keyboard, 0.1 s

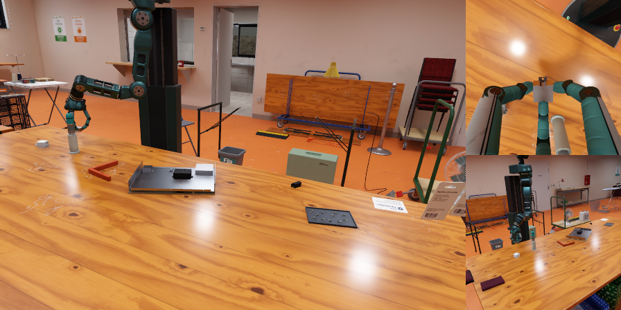R -796 411 1484, -1 100 0, 88 1 -48, 32, tips 0 -27 151, 22 13 151, -17 10 149. Base. Camera 494, 2 34 94, 100 -5 0

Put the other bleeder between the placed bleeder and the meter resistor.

> d20 r1 s11 q4 x15
